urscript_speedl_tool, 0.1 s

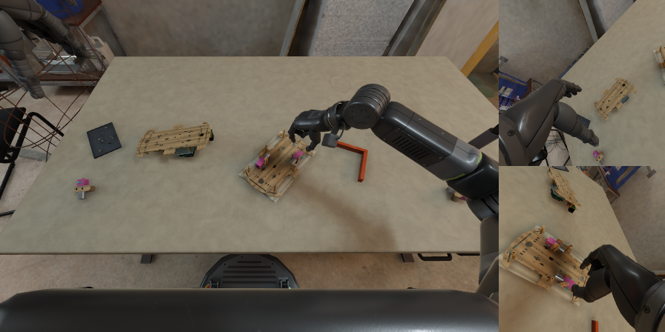R 160 476 376, 4 100 2, -77 2 64, 23, tips 15 20 124, 15 73 125, 7 44 74, -10 40 66, -22 39 59. L -327 200 321, 0 100 0, -18 0 -98, 96, tips 15 12 123, 21 -106 124, 4 -106 125, -13 -107 122, -28 -104 102. Base. Head 0 55. Camera 586, 0 85 53, 100 0 0

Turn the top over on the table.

speedl(in_tool([0.000, 0.000, 0.000, 0.00, 0.00, 0.00]), a=5) # right
rq_move(194) # right
set_thumb([0.000, 0.000, 0.000]) # right
set_index([0.000, 0.000, 0.000]) # right
set_middle([0.000, 0.000, 0.000]) # right
set_ring([0.000, 0.000, 0.000]) # right
set_little([0.000, 0.000, 0.000]) # right
speedl(in_tool([0.000, 0.000, 0.000, 0.00, 0.00, 0.00]), a=5) # left
rq_move(0) # left
set_thumb([0.000, 0.000, 0.000]) # left
set_index([0.000, 0.000, 0.000]) # left
set_middle([0.000, 0.025, 0.000]) # left
set_ring([0.000, 0.000, 0.000]) # left
set_little([0.000, 0.000, 0.000]) # left
set_base([0.000, 0.000, 0.00])
set_head([0.00, 0.00])
